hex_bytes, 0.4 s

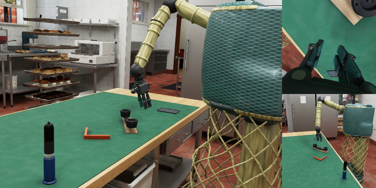R 51 416 1745, 28 95 16, -50 0 87, 40. Base. Camera 523, 1 20 98, 100 -5 0

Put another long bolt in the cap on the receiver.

63C9468A694B6E6B21A4D800800800
